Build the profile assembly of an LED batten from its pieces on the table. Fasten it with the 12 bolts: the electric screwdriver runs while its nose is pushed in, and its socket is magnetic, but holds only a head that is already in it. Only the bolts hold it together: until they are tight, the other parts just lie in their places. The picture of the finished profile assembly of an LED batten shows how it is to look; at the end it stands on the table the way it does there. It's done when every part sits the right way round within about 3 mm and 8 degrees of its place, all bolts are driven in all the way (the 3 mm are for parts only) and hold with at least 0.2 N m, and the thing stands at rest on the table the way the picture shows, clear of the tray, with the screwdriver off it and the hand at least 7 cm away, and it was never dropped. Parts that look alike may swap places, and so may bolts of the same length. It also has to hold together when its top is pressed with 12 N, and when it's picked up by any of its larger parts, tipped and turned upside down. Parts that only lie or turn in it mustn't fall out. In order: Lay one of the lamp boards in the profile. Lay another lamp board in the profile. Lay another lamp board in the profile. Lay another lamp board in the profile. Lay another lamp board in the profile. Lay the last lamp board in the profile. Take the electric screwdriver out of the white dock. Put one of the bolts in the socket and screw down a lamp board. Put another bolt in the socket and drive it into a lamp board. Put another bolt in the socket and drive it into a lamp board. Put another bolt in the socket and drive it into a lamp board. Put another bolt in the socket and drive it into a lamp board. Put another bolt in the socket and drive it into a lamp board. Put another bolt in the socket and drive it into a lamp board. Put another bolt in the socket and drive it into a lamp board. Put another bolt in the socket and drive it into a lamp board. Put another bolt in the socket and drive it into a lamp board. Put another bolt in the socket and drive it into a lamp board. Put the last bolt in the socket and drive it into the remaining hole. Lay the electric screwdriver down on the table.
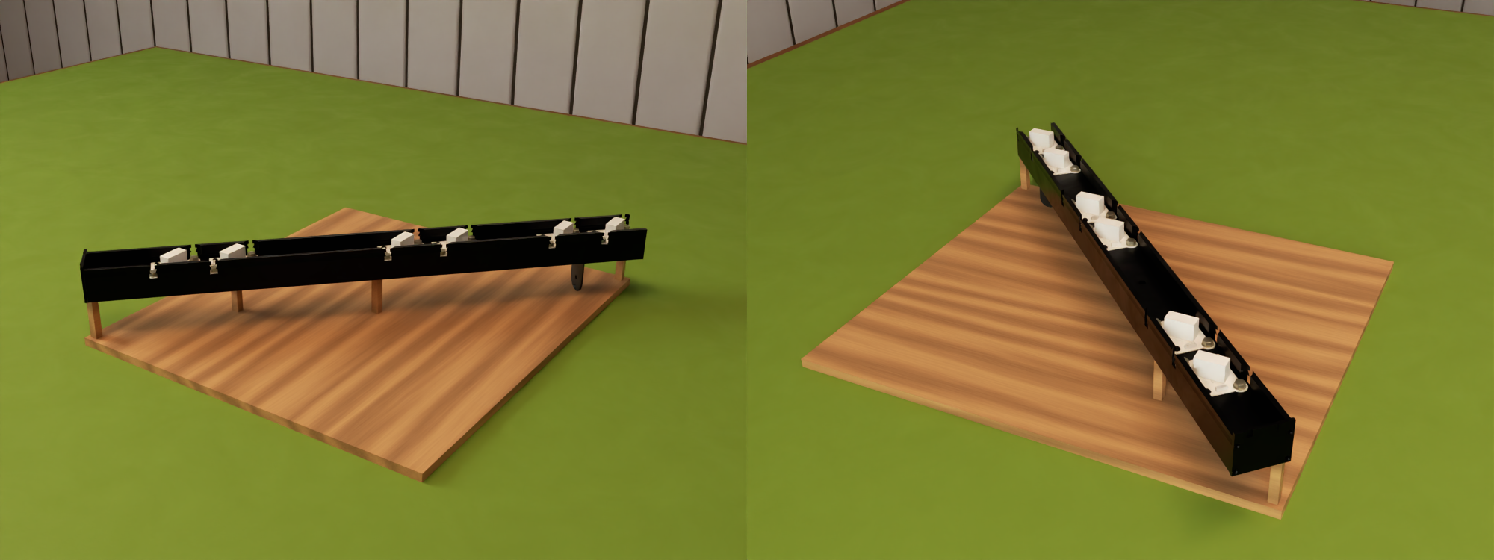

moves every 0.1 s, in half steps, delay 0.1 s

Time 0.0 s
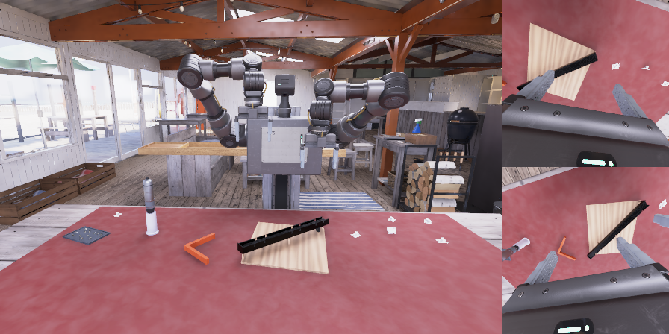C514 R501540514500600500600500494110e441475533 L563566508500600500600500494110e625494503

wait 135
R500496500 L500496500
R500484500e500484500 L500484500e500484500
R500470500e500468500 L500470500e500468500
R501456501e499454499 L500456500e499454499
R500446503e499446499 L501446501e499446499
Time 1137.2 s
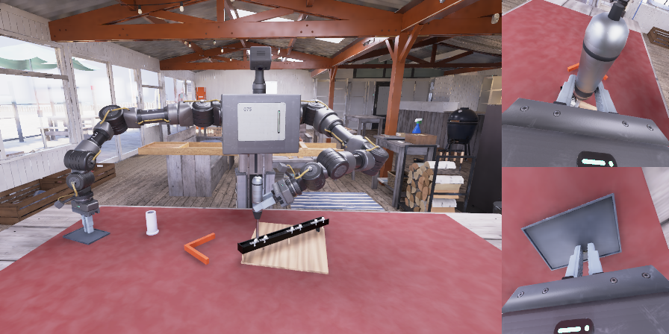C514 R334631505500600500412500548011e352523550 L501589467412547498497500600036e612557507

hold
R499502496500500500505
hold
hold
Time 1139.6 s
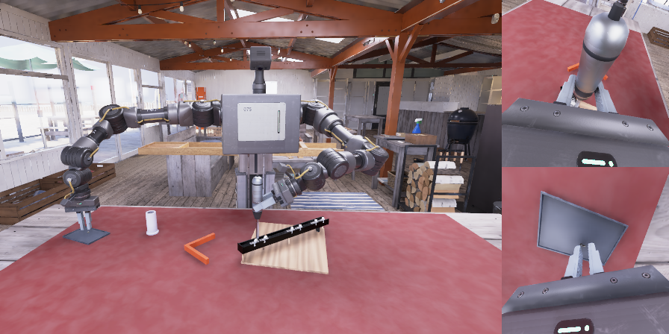C514 R332627505500600500404500473010e351521551 L501589467412547498497500600036e612557506

R500494503500438500497
R498496504500436500500
R498496504500438500504
R497496503500444500500
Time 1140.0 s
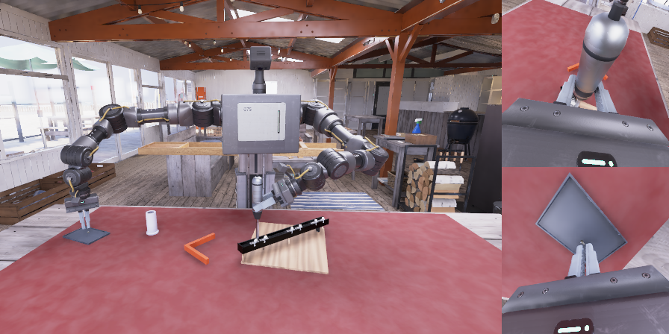C514 R332627505500600500424500435005e351521552 L501589467412547498497500600036e612557506

R500496503500452500500
R500496503500462500500
R500496503500472500500
R499498501500484500500
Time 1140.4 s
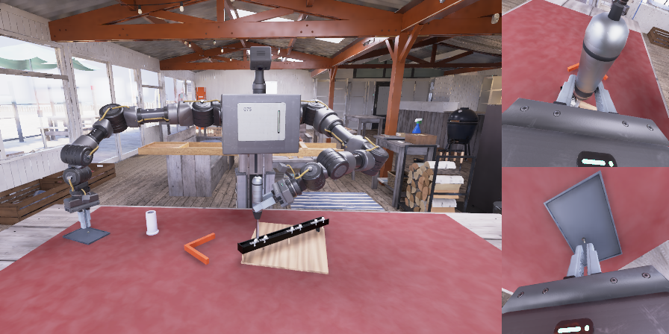C514 R332626506500600500448500414008e351521553 L501589467412547498497500600036e612557506

hold
hold
hold
hold
hold
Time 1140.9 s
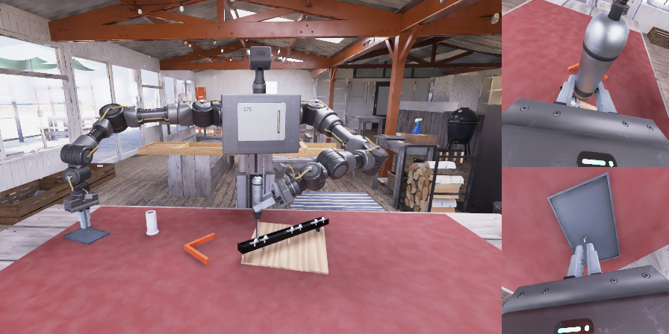C514 R332626506500600500452500412008e351521552 L501589467412547498497500600036e612557506

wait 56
R499500501500502500500
R499504501500506500500
R500508503500508500500
R500510503500508500500
R500510503500508500500
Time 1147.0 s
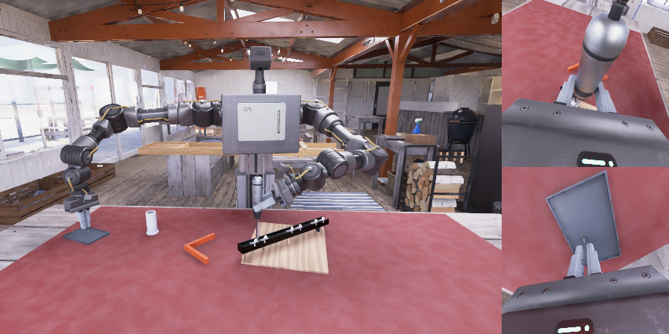C514 R331627506500600500449500414008e351521552 L501589467412547498497500600036e612557506

R500510503500508500500
R500510503500506500500
R501508501500504500500
R500508500
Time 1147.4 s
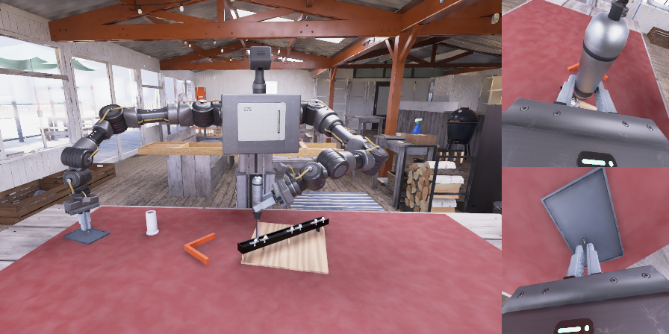C514 R331629506500600500445500417008e351522551 L501589467412547498497500600036e612557506

R500508500
R499506501
R501504501
R500504500
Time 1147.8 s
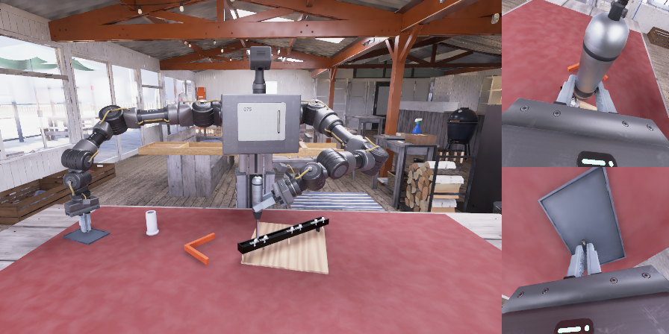C514 R331631506500600500444500417008e352522550 L501589467412547498497500600036e612557506

R500504500
hold
R501502501
R501504501
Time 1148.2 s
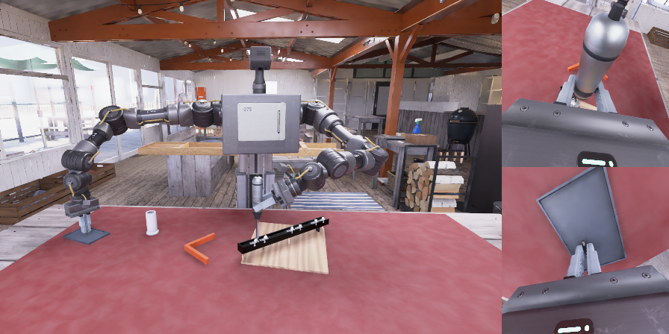C514 R331631506500600500444500417008e352523550 L501589467412547498497500600036e612557506

hold
R500502500
R500504500
R500500500
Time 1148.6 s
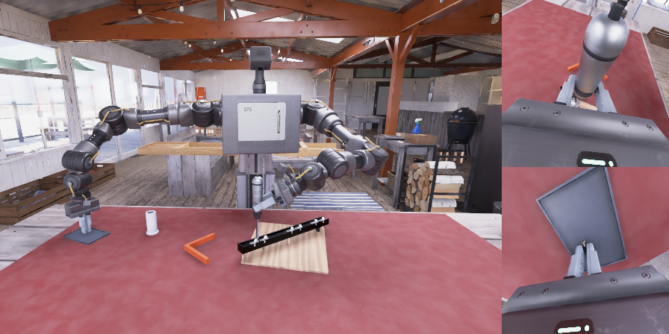C514 R331632506500600500444500417007e352523550 L501589467412547498497500600036e612557506

hold
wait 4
R500500500500500500493
hold
hold
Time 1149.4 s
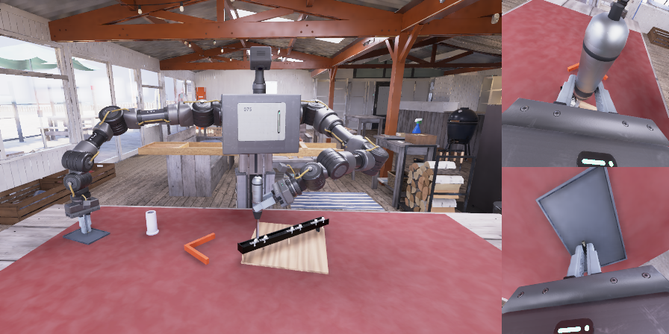C514 R331632506500600500444500417008e352523550 L501589467412547498497500600036e612557506

hold
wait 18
R504498502499500499500 L501496501
R515494502499498496500 L501490501
R530488503496498493500 L500484500
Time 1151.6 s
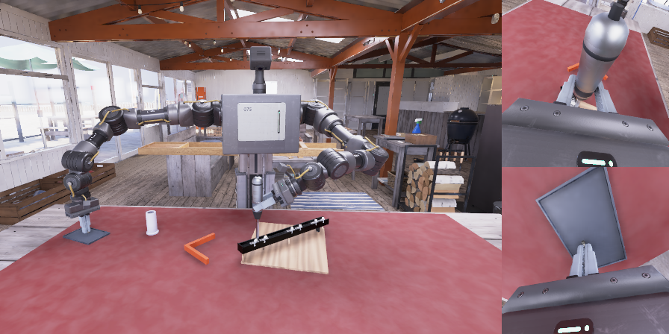C514 R332632506501600500444500417002e351523551 L501589467412547498497500600036e613556506

R548478505495498488500 L500478500
R566470508492496483500 L500476503
R586462508490494477500 L498472507
R601458511489494473500 L491470514
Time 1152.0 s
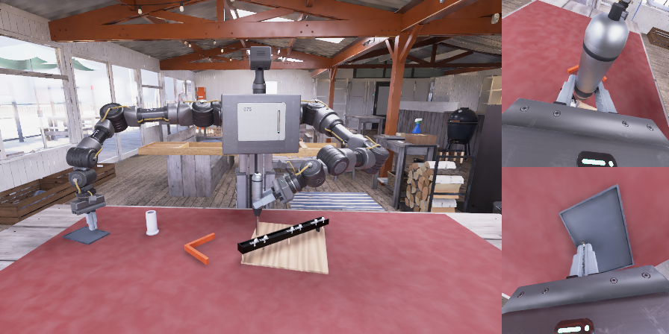C514 R342627507510599496447502415002e350518557 L501585467412547498497500600036e613554506

R610454511487494471500 L482470525
R610454511487494468500 L474476537
R610454511487492468500 L469484547
R607454511489492470500e501484543 L465490551
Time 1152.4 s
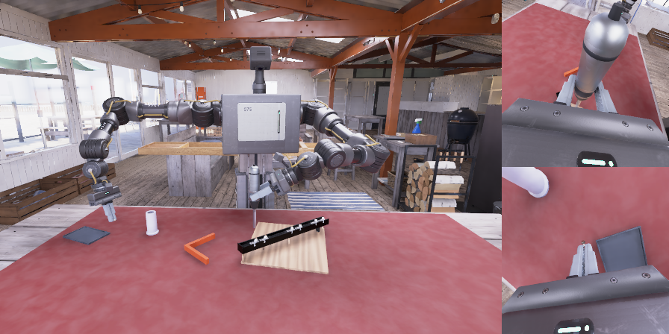C514 R364619509529595489451504413002e350512566 L497580472412547497497500600036e612554505

R610452511487492471500 L463490552e482512498
R610452511489494470500e501490540 L462490551
R610448511487494468500 L464486549
R610454514487492468500 L465496553
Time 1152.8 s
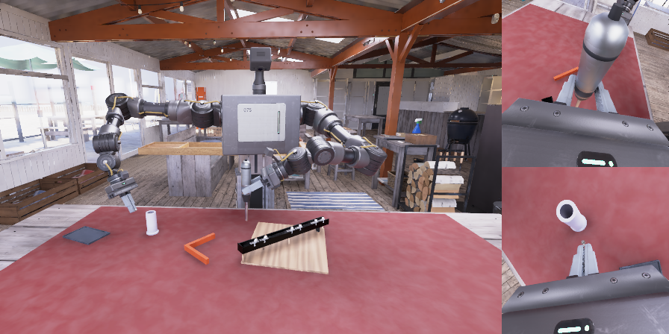C514 R385609511547586483456506410002e350510574 L490578482412547497497500600036e608558504

R607450511486492470500 L465488551
R610450511487492471500 L465492553
R608452512489494470500e499506517 L463490552
R611458513487494468500 L463490552
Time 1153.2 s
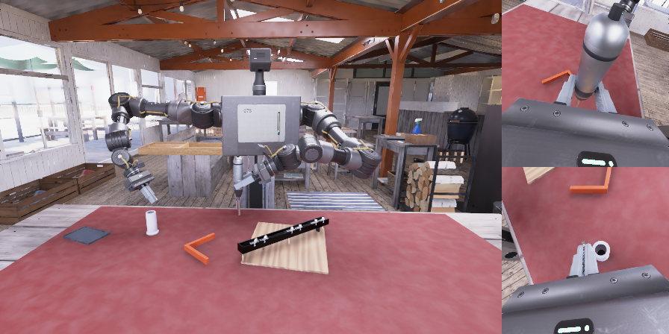C514 R407600513564574479462506408002e350509578 L482577493412547497497500600036e602559503

R611472513486492467500 L465490551
R615492514486492467500 L463492552
R608516512486492467500 L465490551
R603538512486492467500 L465492551
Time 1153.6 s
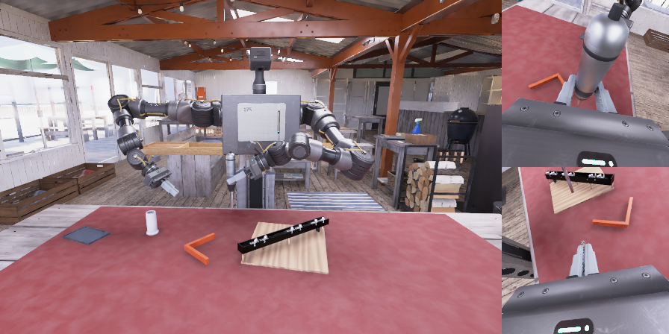C514 R432596516581553477469505405002e350514571 L474575504412547497497500600036e595561502

R593556510486494470500 L466492549
R589566511486494470500 L467492546
R586568511487494471500 L470494541
R586562511488494475500e543614404 L474502534
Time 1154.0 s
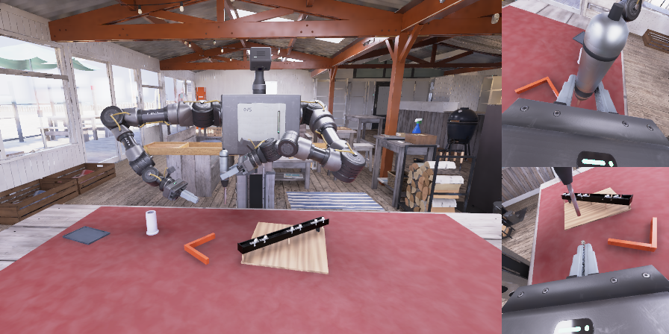C514 R448606518591535477474503403002e353531547 L468574513412547497497500600036e586562501

R585546504492496483500 L485512525
R575528499495498491500 L492518515
R561512493496500496500 L498520507
R544506492 L501516501
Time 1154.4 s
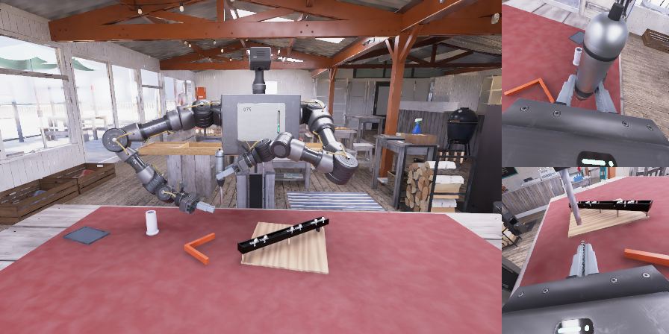C514 R464614518595523478477500403002e360547536 L465577517412547498497500600036e583566503

R522502494500500500500
R507500499 L500502500
R499498501
hold
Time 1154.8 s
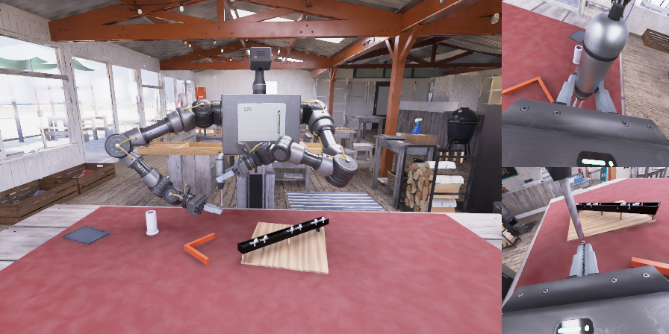C514 R468614517595523478477500403002e362548535 L465579517412547498497500600036e584567503

hold
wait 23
R501498501500500500509
hold
R500494500
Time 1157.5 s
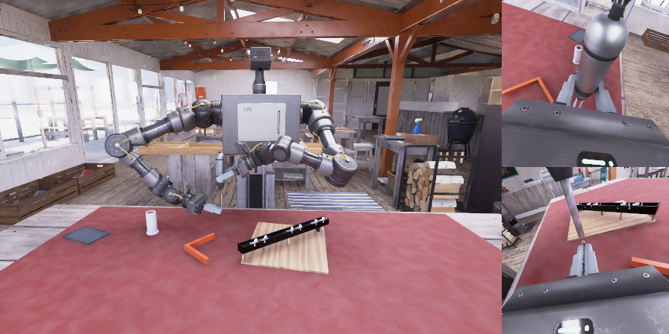C514 R468614517595523478477500403002e361548535 L465579517412547498497500600036e584567503

R500492500500500500509
R500492500500500500509
R501494501
R500494500
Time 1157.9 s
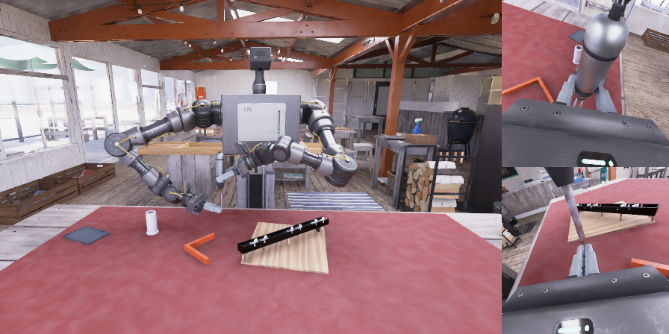C514 R468613517595523478477500403002e361547535 L465579517412547498497500600036e584567503

R500494500500500500509
R500494500
hold
R503494500
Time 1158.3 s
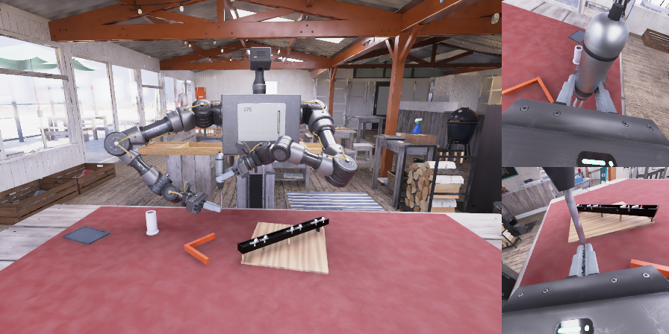C514 R468612517595523478477500403003e361547536 L465579517412547498497500600036e584567503

R503494500
R501492501500500500509
hold
R500494500
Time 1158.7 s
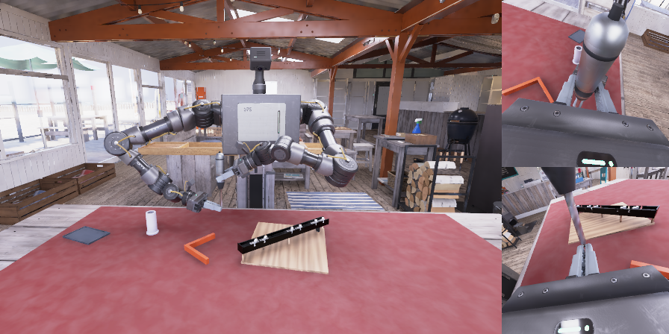C514 R468611517595524478477500403003e360546536 L465579517412547498497500600036e584567503

R500494500
R500492500
R501492501
R500500500 L501498501500500500500
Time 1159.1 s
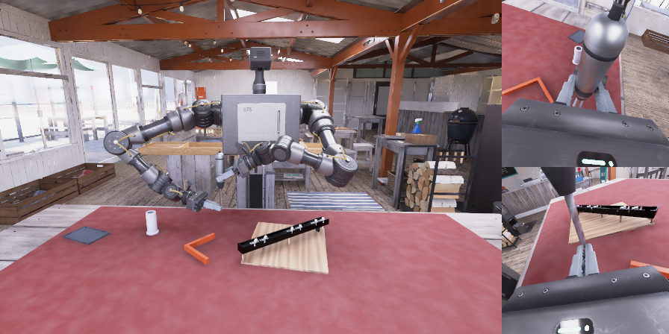C514 R468611517594524478477500403003e360546536 L465578517412547498497500600036e584567503

R500500500
hold
hold
hold
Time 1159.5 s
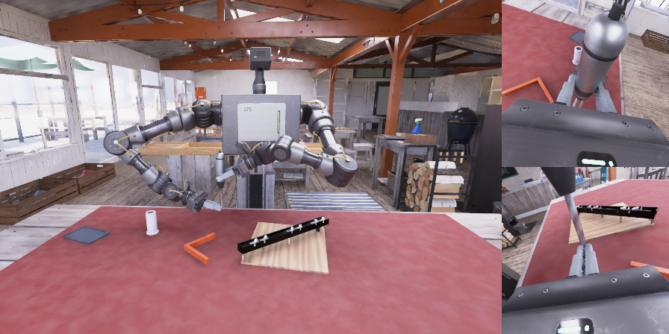C514 R468611517595524478477500403003e360546536 L465578517412547498497500600036e584567503

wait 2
R501498501498500491500
R503496500495500480500
R503492500492500470500
R504488499492500467500
R503486500494500473500
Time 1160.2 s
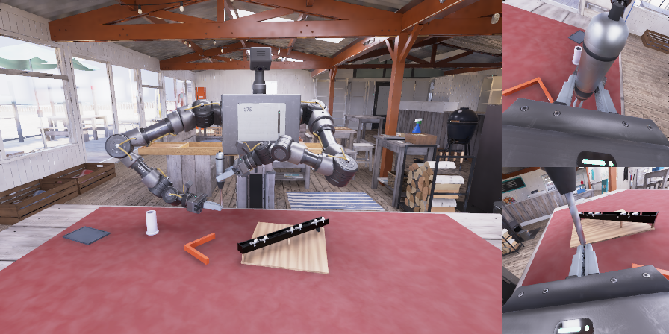C514 R468610517597509477477500403003e363552536 L465578517412547498497500600036e584567503

R503488500497500484500
R501490501
hold
R501498501
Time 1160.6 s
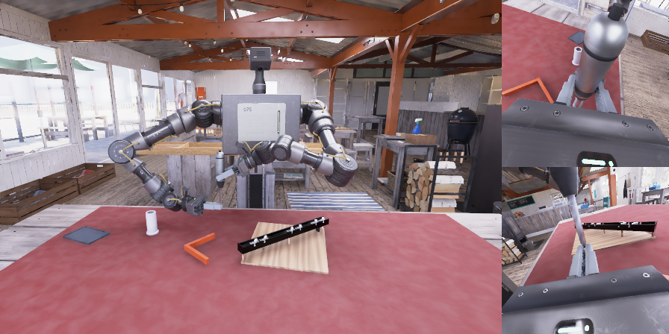C514 R468609517597500477477500403003e364554536 L465577517411546498497500600036e584567503

R503504500
R503506500
L500504500
hold
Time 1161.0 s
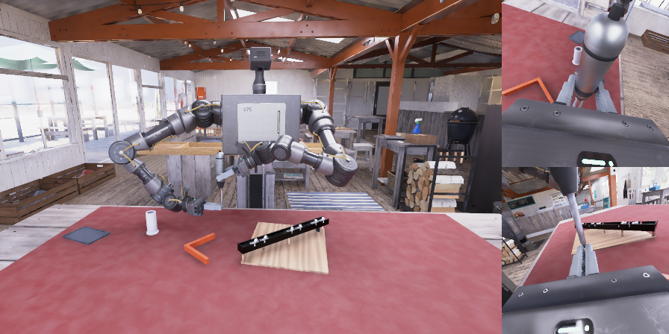C514 R468610517597500477477500403003e364555536 L465578517412547498497500600036e584566503

hold
hold
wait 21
R500496500501500504500
R500496500503500519500
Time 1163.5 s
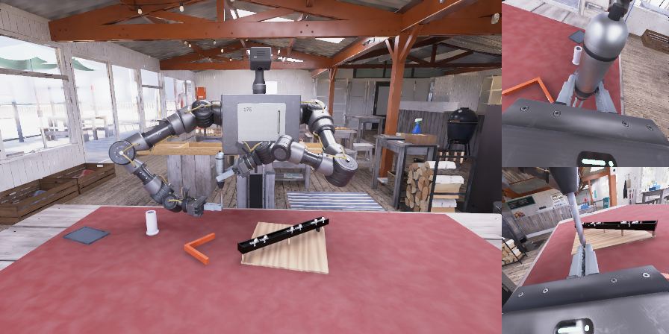C514 R468610517597501477477500403003e364555536 L465578517412547498497500600036e584567503

R499492501504500526500
R500490503503500519500
R501488501500500500500
R503490500495500480500
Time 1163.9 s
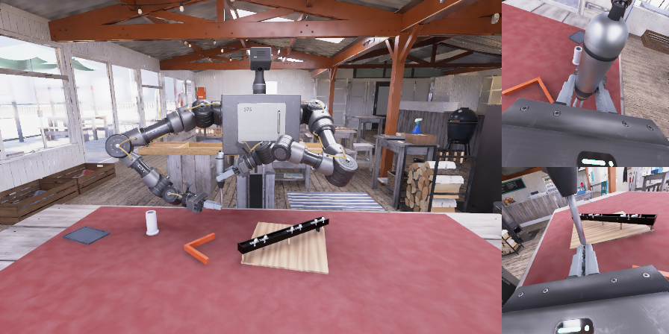C514 R468609517596514477476500403003e361549536 L465578517412547498497500600036e584566503

R503492500494500470500
R503496500
R503498500498500491500
R503504500
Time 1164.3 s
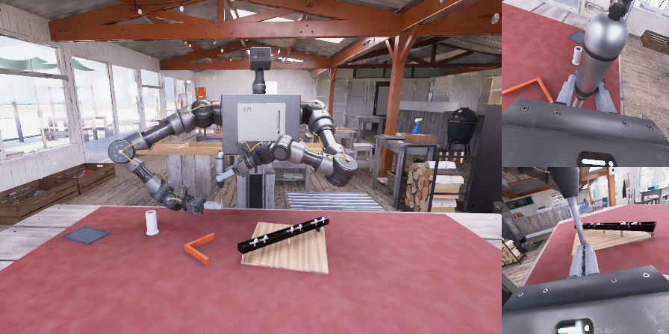C514 R468609517597501476476500403003e364554536 L465578517411546498497499600036e584567503

R501498501500500500500 L501498501500500500500
hold
hold
hold
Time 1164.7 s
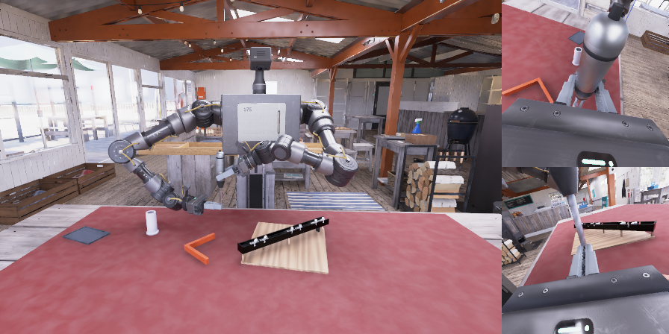C514 R469609517597501476476500403003e363554536 L465577517411546498497499600036e584566503

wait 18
R500498500499500499515
R500498500499500499508 L500498500
R499498501 L500496500
R490500504500500500497 L500484500
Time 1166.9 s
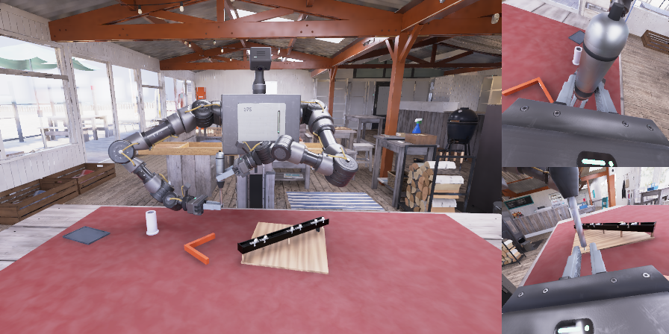C514 R468609517597501476476500403011e364554536 L465578517412547498497499600036e584566503

R481502506 L501478501
R470500508 L501474501
R461500511500500500497 L501476501
R469500507 L501482501
